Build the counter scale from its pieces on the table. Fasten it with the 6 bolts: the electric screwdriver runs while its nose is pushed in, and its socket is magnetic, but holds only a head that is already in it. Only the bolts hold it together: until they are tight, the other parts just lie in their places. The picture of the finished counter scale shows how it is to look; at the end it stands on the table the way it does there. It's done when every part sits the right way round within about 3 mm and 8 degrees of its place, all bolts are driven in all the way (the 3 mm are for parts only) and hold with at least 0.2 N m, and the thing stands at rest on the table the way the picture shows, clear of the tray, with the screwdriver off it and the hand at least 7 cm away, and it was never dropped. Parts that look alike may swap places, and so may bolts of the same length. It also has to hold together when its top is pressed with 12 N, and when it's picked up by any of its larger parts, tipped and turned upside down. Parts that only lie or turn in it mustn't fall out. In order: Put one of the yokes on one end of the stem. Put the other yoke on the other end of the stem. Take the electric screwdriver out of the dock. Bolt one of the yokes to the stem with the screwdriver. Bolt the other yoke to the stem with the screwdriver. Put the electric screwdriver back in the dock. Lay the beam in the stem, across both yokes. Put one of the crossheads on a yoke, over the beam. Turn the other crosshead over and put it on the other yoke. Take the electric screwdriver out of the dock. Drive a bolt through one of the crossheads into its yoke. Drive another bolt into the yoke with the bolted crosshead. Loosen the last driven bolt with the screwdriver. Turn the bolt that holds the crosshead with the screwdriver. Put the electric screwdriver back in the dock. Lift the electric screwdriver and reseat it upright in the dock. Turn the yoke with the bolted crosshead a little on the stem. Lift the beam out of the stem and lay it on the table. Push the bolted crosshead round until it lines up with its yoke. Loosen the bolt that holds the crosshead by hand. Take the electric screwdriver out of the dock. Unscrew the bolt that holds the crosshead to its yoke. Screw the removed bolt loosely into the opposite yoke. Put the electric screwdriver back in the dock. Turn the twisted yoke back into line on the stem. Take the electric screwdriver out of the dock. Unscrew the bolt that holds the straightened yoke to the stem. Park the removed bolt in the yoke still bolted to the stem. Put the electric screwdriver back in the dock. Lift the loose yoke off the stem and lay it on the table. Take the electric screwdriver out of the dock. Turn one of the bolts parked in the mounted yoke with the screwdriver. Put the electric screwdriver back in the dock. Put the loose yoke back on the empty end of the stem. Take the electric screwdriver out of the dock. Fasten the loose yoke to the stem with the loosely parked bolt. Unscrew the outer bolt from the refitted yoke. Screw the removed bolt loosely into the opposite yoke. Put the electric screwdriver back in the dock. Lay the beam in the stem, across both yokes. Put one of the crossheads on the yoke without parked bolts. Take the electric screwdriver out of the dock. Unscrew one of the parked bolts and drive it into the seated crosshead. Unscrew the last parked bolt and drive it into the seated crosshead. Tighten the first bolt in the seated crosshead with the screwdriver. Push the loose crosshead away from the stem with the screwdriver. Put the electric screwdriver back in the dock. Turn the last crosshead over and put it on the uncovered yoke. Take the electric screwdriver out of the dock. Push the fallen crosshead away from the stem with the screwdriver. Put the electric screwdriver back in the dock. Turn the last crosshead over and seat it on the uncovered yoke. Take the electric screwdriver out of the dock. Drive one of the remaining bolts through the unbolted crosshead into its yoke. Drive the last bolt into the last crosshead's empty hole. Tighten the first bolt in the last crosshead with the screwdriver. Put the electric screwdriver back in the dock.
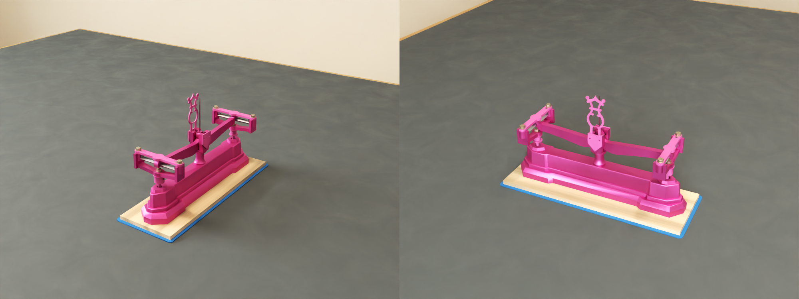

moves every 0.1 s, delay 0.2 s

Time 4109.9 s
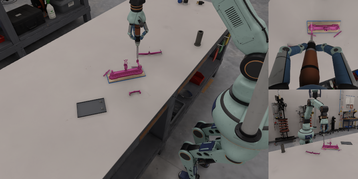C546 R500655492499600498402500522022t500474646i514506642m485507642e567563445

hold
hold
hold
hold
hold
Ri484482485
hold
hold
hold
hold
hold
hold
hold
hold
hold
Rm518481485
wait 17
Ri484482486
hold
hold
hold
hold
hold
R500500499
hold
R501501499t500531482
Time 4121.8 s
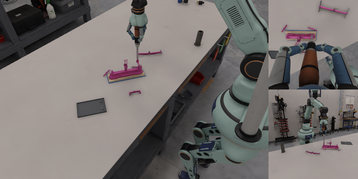C546 R503657491501600501598499480022t500474645i514506642m485507642e568561444

hold
hold
hold
hold
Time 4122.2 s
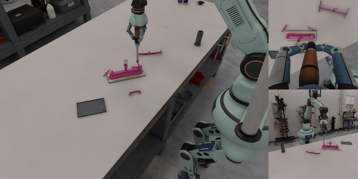C546 R503657491501600501598499480022t500474645i514506642m485507642e568561444

hold
Rm519481484
hold
hold
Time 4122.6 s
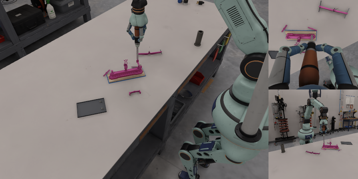C546 R503657491501600501598499480022t500474645i514506642m485507642e568561444

hold
hold
hold
hold
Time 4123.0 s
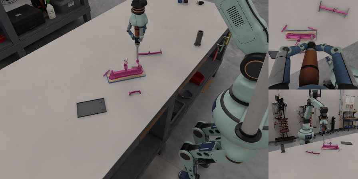C546 R503657491501600501598499480022t500474645i514506642m485507642e568561444

hold
hold
hold
hold
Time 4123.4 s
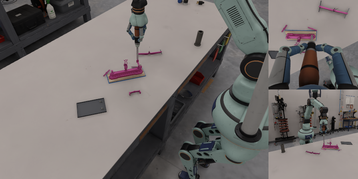C546 R503657491501600501598499480022t500474645i514506642m485507642e568561444

hold
Ri483483486
hold
hold
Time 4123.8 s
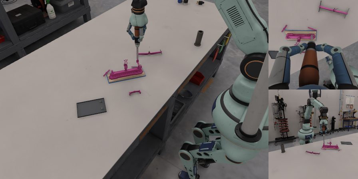C546 R503657491501600501598499480022t500474645i514506642m485507642e568561444

hold
hold
hold
hold
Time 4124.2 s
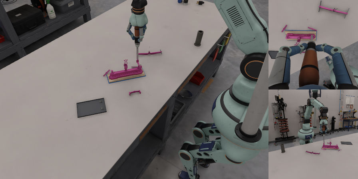C546 R503657491501600501598499480022t500474645i514507642m485507642e568561444

hold
hold
hold
hold
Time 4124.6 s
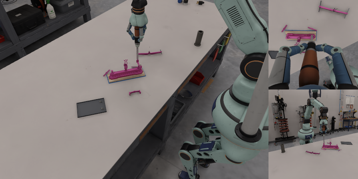C546 R503657491501600501598499480022t500474645i514507642m485507642e568561444

hold
hold
hold
hold
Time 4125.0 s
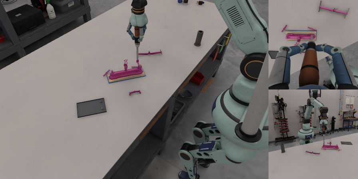C546 R503657491501600501598499480022t500474645i514507642m485507642e568561444

hold
hold
hold
hold
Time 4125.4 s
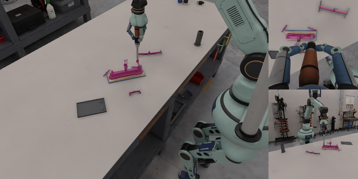C546 R503657491501600501598499480022t500474645i514507642m485507642e568561444

hold
hold
hold
hold
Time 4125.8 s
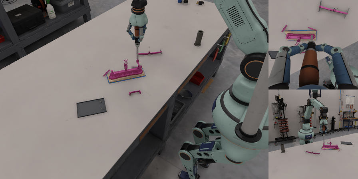C546 R503657491501600501598499480022t500474645i514507642m485507642e568561444

Ri484482486
hold
hold
hold
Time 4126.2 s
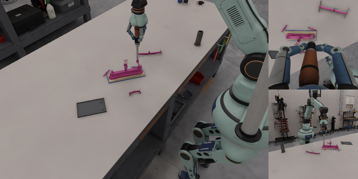C546 R503657491501600501598499480022t500474645i514506642m485507642e568561444

hold
hold
hold
hold
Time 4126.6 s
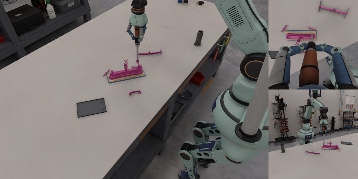C546 R503657491501600501598499480022t500474645i514506642m485507642e568561444

hold
hold
hold
hold
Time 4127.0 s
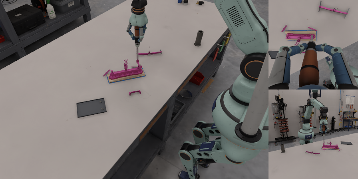C546 R503657491501600501598499480022t500474645i514506642m485507642e568561444

hold
hold
hold
Rm519482484
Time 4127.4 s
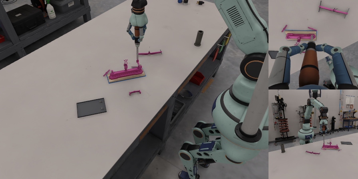C546 R503657491501600501598499480022t500474645i514506642m485507642e568561444

hold
hold
hold
hold
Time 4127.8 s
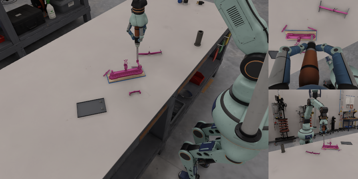C546 R503657491501600501598499480022t500474645i514506642m485507642e568561444

hold
hold
hold
hold
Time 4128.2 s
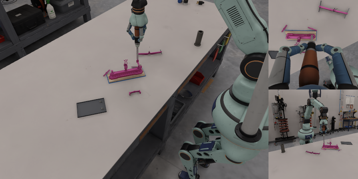C546 R503657491501600501598499480022t500474645i514506642m485507642e568561444

R500500500
hold
R500501500
R500502500
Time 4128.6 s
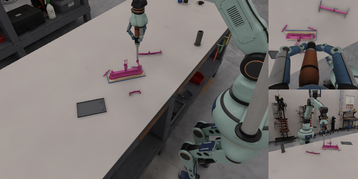C546 R503657491501600501598499480022t500474645i514506642m485507642e568561444

R500499500t499531482
hold
Rt499531482
Rt499531482
Rt499531482
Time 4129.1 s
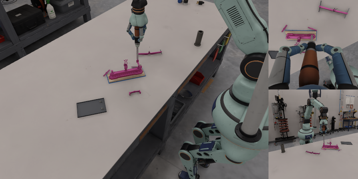C546 R503657491501600501598499480022t500474645i514506642m485507642e568561444

Rt499531482
Rt499531482
Rt499531482
Rt499531482
Rt499531482
Rt499531482
Rt499531482
Rt499531482
Rt499531482
Rt499531482
Rt499531482
Rt499531482
Rt499531482
Rt499531482
Rt499531482
Rt499531482
Rt499531482
Rt499531482
Rt499531482
Rt499531482
Rt499531482
Rt499531482
Rt499531482
Rt499531482
Rt499531482
Rt499531482
Rt499531482i483483486
Rt499531482
Rt499531482
Rt499531482
Rt499531482
Rt499531482
Rt499531482
Rt499531482
Rt499531482
Rt499531482
Rt499531482
Rt499531482
Rt499531482
Rt499531482
Rt499531482
Rt499531482
Rt499531482
Rt499531482
Rt499531482
Rt499531482
Rt499531482
Rt499531482
Rt499531482
Rt499531482
Rt499531482
Rt499531482
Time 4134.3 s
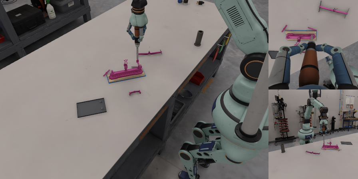C546 R503657491501600501598499480022t500474645i514507642m485507642e568561444

Rt499531482
Rt499531482
Rt499531482
Rt499531482
Rt499531482
Rt499531482
Rt499531482
Rt499531482i483482486
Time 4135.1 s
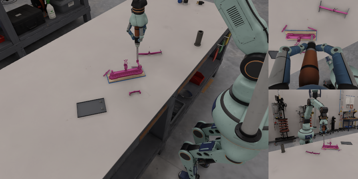C546 R503657491501600501598499480022t500474645i514507642m485507642e568561444

Rt499531482
Rt499531482
Rt499531482
Rt499531482
Rt499531482
Rt499531482
Rt499531482
Rt499531482
Rt499531482
Rt499531482
Rt499531482
Rt499531482
Rt499531482
Rt499531482
Rt499531482
Rt499531482
Rt499531482
Rt499531482
Rt499531482
Rt499531482
Rt499531482
Rt499531482
Rt499531482
Rt499531482
Rt499531482
Rt499531482
Rt499531482
Rt499531482
Rt499531482
Rt499531482
Rt499531482
Rt499531482
Rt499531482
Rt499531482
Rt499531482
Rt499531482
Rt499531482
Rt499531482
Rt499531482
Rt499531482
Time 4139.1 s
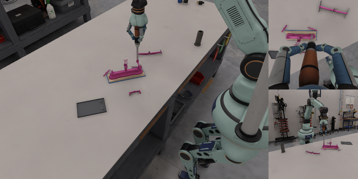C546 R503657491501600501598499480022t500474645i514507642m485507642e568561444

Rt499531482
Rt499531482
Rt499531482
Rt499531482
Rt499531482
Rt499531482
Rt499531482
Rt499531482
Rt499531482
Rt499531482
Rt499531482
Rt499531482
Rt499531482
Rt499531482
Rt499531482
Rt499531482
Rt499531482
Rt499531482
Rt499531482
Rt499531482
Rt499531482
Rt499531482
Rt499531482
Rt499531482
Rt499531482
Rt499531482
Rt499531482
Rt499531482
Rt499531482
R500498500t499531482
R500497500t499531482i483482485
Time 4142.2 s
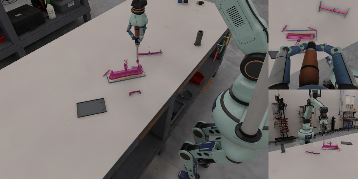C546 R503657491501600501598499480022t500474645i514507642m485507642e568561444

R500494500t499531482
R501490500t499532482
R505487502500501500500t499531482
R510484506500503500500t499531482
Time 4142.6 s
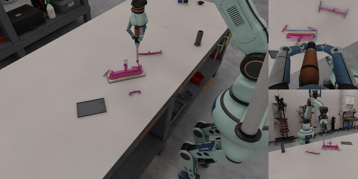C546 R503655491501600501598499480022t500474645i514507642m485507642e569560443

R518483513499505500500t499531482
R527484520499507500500t499531482
R535486525499510499500t499531482
R540488527499511499500t499531482
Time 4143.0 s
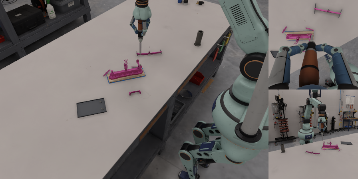C546 R510648496501600500596499473022t500474645i514506642m485507642e574557444

R543491528500511499500t499531482
R544492528500512499500t499531482
R544493527500512499500t499531482
R543494527500512499500t499531482
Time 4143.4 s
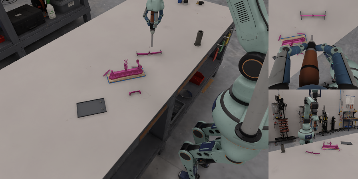C546 R526644507502600499591498459022t500474645i514506642m485507642e580555446

R543495528500512499500t499531482
R544495529501511498500t499531482
R545496528501511498500t499531482
R545496527501512499500t499531482
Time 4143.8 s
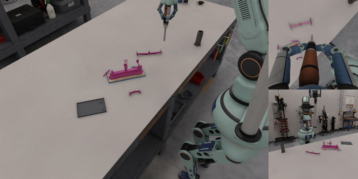C546 R546642520502600499582497443022t500474645i514506642m485507642e587553449

R545496528501512500500t499531482
R544497528501511500500t499531482
R544498527502511499500t499531482
R544497526502511499500t499531482
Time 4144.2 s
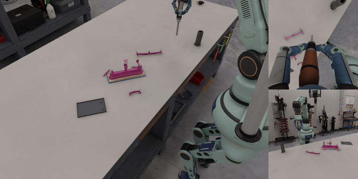C546 R566641532503600499570497429022t500474645i514506642m485507642e593553454

R545497527502511500500t499531482
R545499528502510500500t499531482
R545502527501510500500t499531482
R543504526501510500500t499531482
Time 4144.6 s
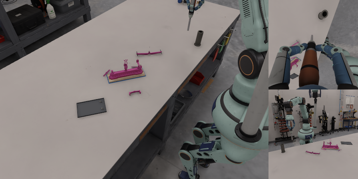C546 R588640546503600501556499417022t500474645i514506642m485507642e601557463

R539506523501509500500t499531482
R535506520501508500500t499531482
R526505515501506501500t499531482i482483485
R516504510501504501500t499531482
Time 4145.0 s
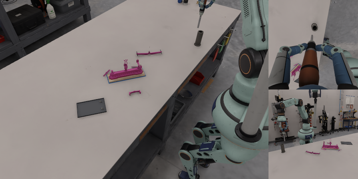C546 R605643557502600501544500410022t500474645i514506642m485507642e608562471

R507501505t499531482m520482485
Rt499532482
R500499500t499532482
Rt499531482m520482484
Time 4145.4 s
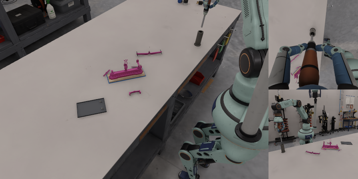C546 R610644560501600502540501408022t500474645i514507642m485507643e610564473

Rt499531482
Rt499531482
Rt499532482
Rt499532482
Rt499531482
Rt499531482
Rt499531482
Rt499532482
Rt499532482
Rt499531482
Rt499531482
Rt499531482
Rt499532482
Rt499532482
Rt499531482
Rt499531482
Rt499531482
Rt499532482
Rt499532482
R500501500t499531482
R500504499t499531482
R500505499t499531482
R500505499t499531482
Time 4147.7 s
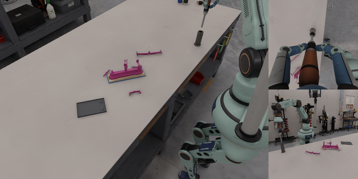C546 R610644560501600502540501409022t500474645i514507642m485507643e610564473

R501505499t499531482
R500505500t499531482
R500505500t499531482
R500505500t499531482
